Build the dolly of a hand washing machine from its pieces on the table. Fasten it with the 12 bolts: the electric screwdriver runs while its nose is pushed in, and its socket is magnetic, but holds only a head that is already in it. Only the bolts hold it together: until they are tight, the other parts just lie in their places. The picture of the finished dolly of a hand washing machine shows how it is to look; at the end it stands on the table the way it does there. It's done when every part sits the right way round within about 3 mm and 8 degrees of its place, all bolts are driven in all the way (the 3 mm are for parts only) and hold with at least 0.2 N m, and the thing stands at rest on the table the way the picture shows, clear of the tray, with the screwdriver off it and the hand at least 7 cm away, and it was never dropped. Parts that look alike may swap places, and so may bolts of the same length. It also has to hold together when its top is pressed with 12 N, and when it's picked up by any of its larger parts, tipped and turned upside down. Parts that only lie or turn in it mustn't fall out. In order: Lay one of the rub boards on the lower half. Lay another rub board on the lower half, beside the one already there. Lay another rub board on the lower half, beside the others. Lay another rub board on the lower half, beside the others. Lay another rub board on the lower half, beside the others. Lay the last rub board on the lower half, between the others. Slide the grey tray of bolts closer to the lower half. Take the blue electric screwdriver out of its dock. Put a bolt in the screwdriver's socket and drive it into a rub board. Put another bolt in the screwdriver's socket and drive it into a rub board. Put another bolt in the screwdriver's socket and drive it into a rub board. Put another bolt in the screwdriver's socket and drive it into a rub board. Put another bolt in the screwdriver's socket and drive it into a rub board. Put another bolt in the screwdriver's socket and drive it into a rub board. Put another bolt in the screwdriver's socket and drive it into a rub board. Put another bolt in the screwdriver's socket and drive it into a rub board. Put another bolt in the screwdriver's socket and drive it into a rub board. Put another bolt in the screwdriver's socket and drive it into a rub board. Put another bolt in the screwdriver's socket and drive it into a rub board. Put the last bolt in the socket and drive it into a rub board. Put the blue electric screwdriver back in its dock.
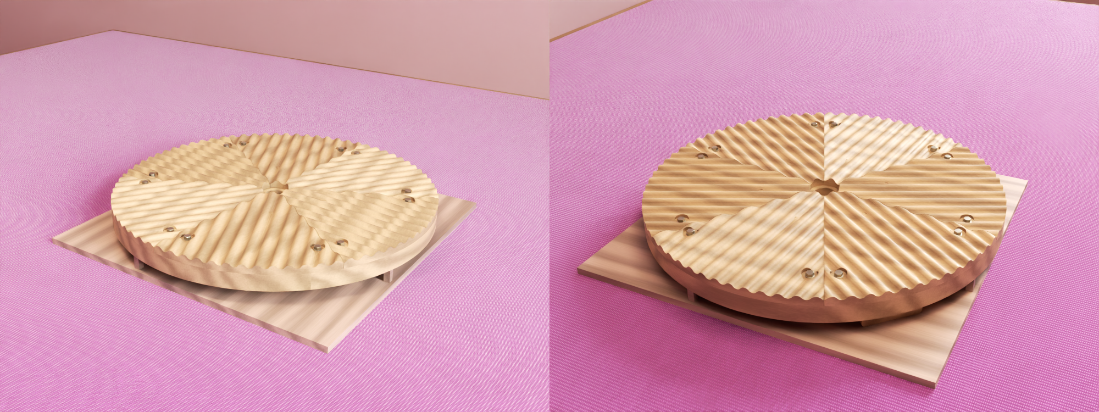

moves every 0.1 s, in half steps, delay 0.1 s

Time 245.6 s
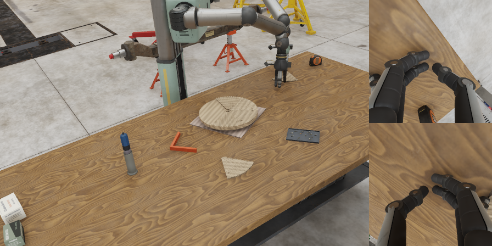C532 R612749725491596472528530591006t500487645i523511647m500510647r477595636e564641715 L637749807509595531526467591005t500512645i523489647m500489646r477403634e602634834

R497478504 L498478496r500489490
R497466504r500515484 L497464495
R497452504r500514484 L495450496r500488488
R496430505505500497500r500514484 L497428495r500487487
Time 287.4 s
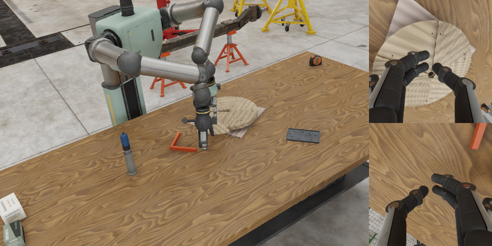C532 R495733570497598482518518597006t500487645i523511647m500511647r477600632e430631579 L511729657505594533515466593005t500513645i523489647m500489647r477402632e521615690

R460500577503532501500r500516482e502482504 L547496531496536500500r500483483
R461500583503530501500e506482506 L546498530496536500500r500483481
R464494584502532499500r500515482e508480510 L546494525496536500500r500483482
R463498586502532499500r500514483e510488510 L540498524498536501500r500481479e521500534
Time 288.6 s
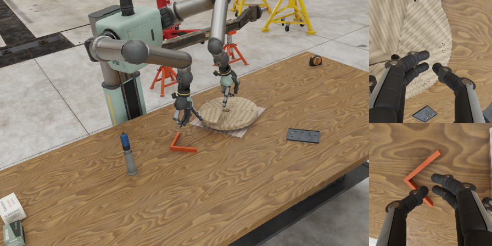C532 R471733620485598489579519558006t500487645i523511647m500511647r477599633e437623585 L541728674526594521574466558005t500513645i523489647m500489647r477398629e533612713

R490496590501528497500r500515483 L519498501497532504500e518518538
R494496581503524496500r500515482 L513498500499528503500
R499496560504518498500r500515482 L507498496498522501500r500483479e509510520
R500498541504512498500r500515482 L498500496498516501500
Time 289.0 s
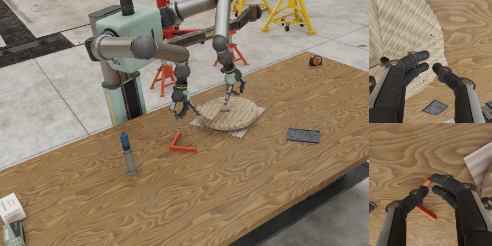C532 R467732638483598492590519540006t500487645i523511647m500511647r477597634e445623592 L548728675530594515585467540005t500513645i523489647m500489647r477397629e536613720

Rr500515482 L494498497
R508496510r500515482 Lr500484481
Rr500515482 L488498495497504504500
Rr500515482 Lr500485482
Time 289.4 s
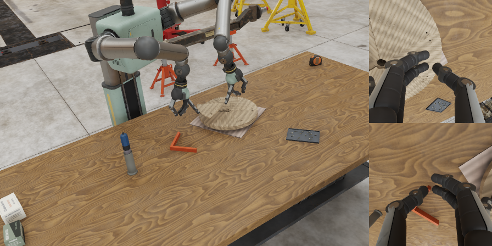C532 R466733643482598494592520534006t500487645i523511647m500511647r477597634e447624594 L550728675532594513587466535005t500513645i523489647m500489647r477396628e537614722

Rr500516482
Rr500516482 Lr500485482
Rr500516482 Lr500485482
Rr500516482 Lr500485483
Rr500516482
Rr500516482
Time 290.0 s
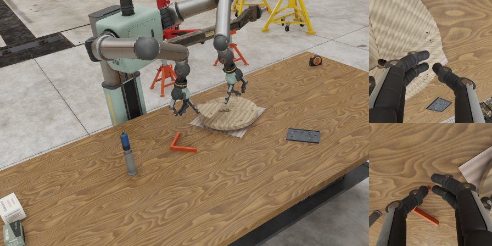C532 R466733643482598494592519534006t500487645i523511647m500511647r477597634e447624594 L549728675531594512588466535005t500513645i523489647m500489647r477397628e537614722

Rr500516482
Rr500516482
Rr500516482 Lr500486483
Rr500516482
Rr500516482 Lr500486484
Rr500516482
Rr500516482
Rr500516482 Lr500485483
Rr500516482
Rr500516482
Rr500516482
Rr500516482
Rr500516482
Rr500516482
Rr500516482
Rr500516482
Rr500516482
Rr500516482
Rr500516482
Rr500516482
Rr500516482
Rr500516482
Rr500516482
Rr500516482
Rr500516482
Rr500516482
Rr500516482
Rr500516482
Rr500516482
Rr500516482
Rr500516482
Rr500516482
Rr500516482
Rr500516482
Rr500516482
Rr500516482
Rr500516482
Rr500516482
Rr500516482
Rr500516482
Rr500516482
Rr500516482
R504498503r500516482 L489500497
R504506503501500497500r500516482 L489512497500502504500
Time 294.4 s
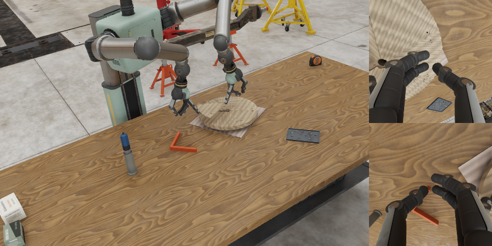C532 R467732643482598494592519534006t500487645i523511647m500511647r477597634e447624594 L549728675531594512588467535005t500513645i523489647m500489647r477397629e537614723

R505518504500500500500r500516482 L489528497498502505500e511536503
R506526506498500501500r500515482 L489542497497504506500e517554511
R505528509497500504500r500515482 L489548497498504508500
R507516508496498514500r500515482e532498542 L489540497
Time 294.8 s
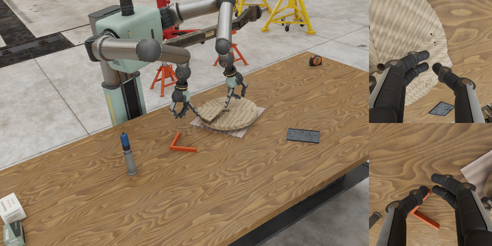C532 R466737643479598493592522533006t500487645i523511647m500511647r477597634e448627595 L549735675529595512589469534005t500513645i523489647m500489647r477397629e539621723

R510500506493498520500r500515482e541480562 L489526497497504504500e506532506
R513492507493500513500r500515482 L490512499
R508494507r500515482
Rr500515482
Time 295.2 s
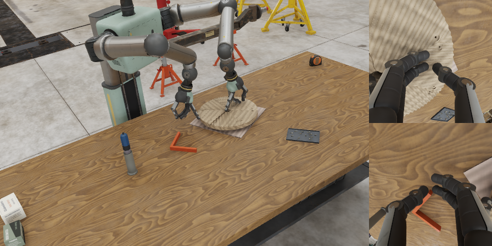C532 R467738644468594488588535532006t500487645i523511647m500511647r477597634e455626605 L549740675528595511589470534005t500513645i523489647m500489647r477397629e540627724

Rr500515482
Rr500515482
R506496503501498497500r500515482
Rr500515482
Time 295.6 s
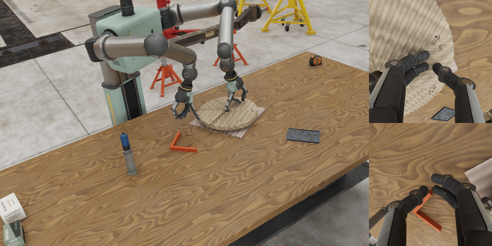C532 R467738644467594488588535532006t500487645i523511647m500511647r477597634e455626605 L549740675528595511589470534005t500513645i523489647m500489647r477397629e540627724

Rr500515482 Lr500486483
Rr500515482
R505498502r500515482
Rr500515482 Lr500485481
Rr500515482
Rr500515482
Rr500515482
R506500503r500515482 Lr500485481
R509504504502500495500r500515482 L494498497
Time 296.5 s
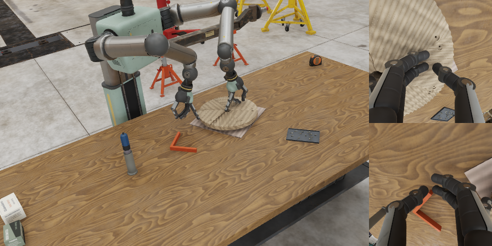C532 R467738644467594488588535532006t500487645i523511647m500511647r477597634e455626605 L549740675528595511589470534005t500513645i523489647m500489647r477397629e540627724

R512506505503500494500r500515482 L497500495500502500500
R512506505r500515482 L495502496r500486481
R509504504r500515482 L491502496r500486482
Rr500515483 L491502496r500491487
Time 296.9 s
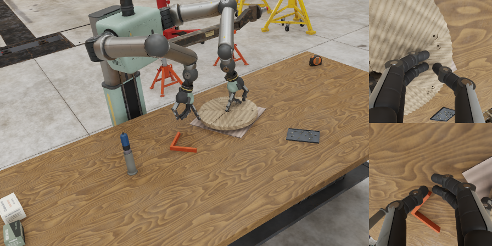C532 R468739644468594489589534531006t500487645i523511647m500511647r477598634e456627605 L550741675529595512589469534005t500513645i523489647m500489647r477395627e540627723

R505502504t500503500i500497500m500497500r500510490 L492502498t500498500i500503500m500502500r500497496
R504502503t500506500i500495500m500494500r500506494 Lt500495500i500505500m500505500r500501500
R501500502i500495500r500505495 L495500498i500506500r500501501
R498500501t500502499i500498499m500498499r500505495 L501500502t500495500i500505500m500505500
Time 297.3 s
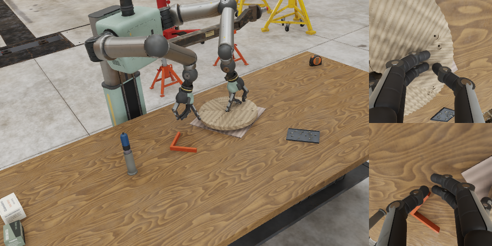C532 R468740644469595489589533531002t500489645i523509647m500508647r477597634e455627605 L550741675528595511589470534003t500511645i523491647m500491647r477398630e540627724

R496500500t500511495i500491496m500491496r500504497 L504498503500502500500t500495498i500504498m500504498r500499499
R492500498t500522488i500483492m500482491r500501499 Lt500485492i500512494m500513494r500502502
R487500498t500523487i500483492m500481491 L501494502t500482491i500513493m500515493r500501501
R482502496t500513493i500495497m500487494r500500499 L498488501t500490495i500505498m500509496
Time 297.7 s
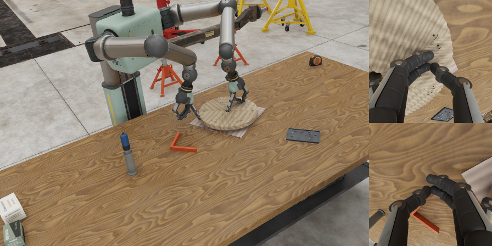C532 R467740644470595489589532532000t500494644i523499643m500507647r477599632e455627604 L551741675527596510590471533000t500507644i523498645m500494647r477399631e540627725

R482504496t500499499i500512504m500497497r500503497 L496480502t500501500i500491503m500501499r500499499
R489504497t500491501i500520507m500503499r500505496 L496476500t500508501i500484505m500497499r500498498
R495502498t500492502 L496478497i500486504
L496486497m500497500
